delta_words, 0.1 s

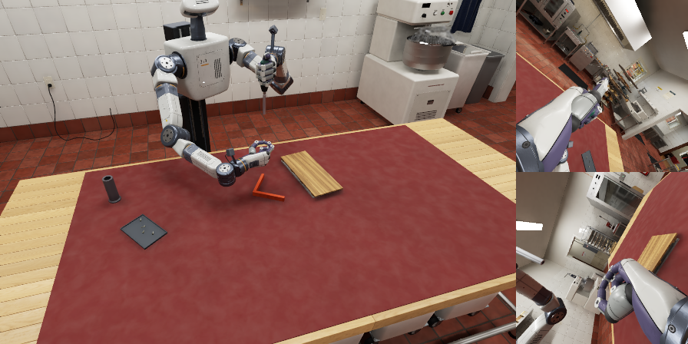R 25 656 1103, 24 -22 94, 97 3 -24, 0, tips 19 41 105, 19 54 107, 6 45 63, -10 43 56, -22 42 51. L -28 347 1061, -80 2 -59, -60 -2 80, 0, tips 65 -95 79, 22 -46 78, 5 -44 78, -12 -44 78, -30 -52 80. Base. Camera 833, 0 59 81, 100 0 0

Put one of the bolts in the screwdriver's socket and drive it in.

R right 0t501504497i501497498m500499500r500500500l501500500 L up 1 tipaway 0t499499500i501499496m500499497r500499498l500500500
